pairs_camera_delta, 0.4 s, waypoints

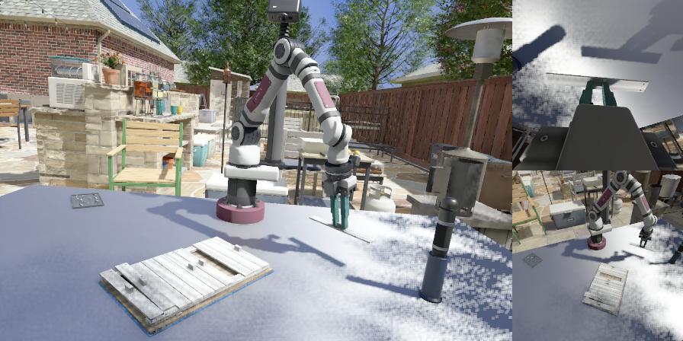R 225 140 851, 13 93 35, -63 -20 75, 17. Camera 396, 7 -97 -21

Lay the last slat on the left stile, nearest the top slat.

position x=-158 y=+6 z=-54 rotation rx=+0.4 ry=-3.9 rz=-0.2 grip=-17
